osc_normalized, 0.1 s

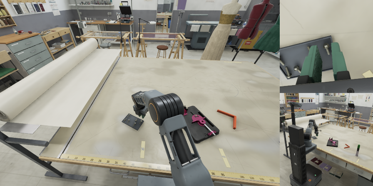R 561 205 834, 7 -14 -99, -49 -87 8, 19. Base. Camera 25 175 1502, 76 7 -64, 9 -100 0

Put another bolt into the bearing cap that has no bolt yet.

[-0.003, 0.003, -0.041, 0.000, 0.000, 0.000, 0.59, 0.000, 0.000, 0.000]
